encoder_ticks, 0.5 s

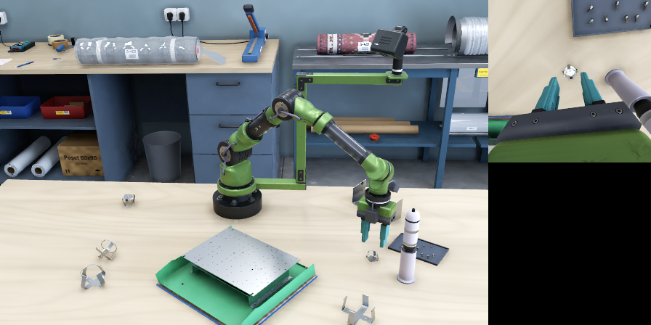R joints -51 43 11 79 -27 69 70, 274 430 67, 0 0 -100, 45 89 0, 43. Camera 1553 246 907, -90 -13 -42, -12 99 -4
1472,2542,2169,2943,1737,2833,2849,43

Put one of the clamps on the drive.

1474,2554,2169,2950,1742,2808,2856,43
